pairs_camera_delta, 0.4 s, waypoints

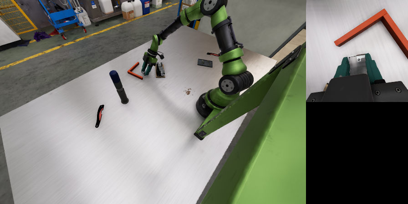R -58 -224 751, -39 70 60, -58 -69 44, 38. Camera 532, 0 -54 -84

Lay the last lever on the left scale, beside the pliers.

position x=+0 y=+0 z=-1 rotation rx=+0.2 ry=+0.3 rz=-0.1 grip=+12
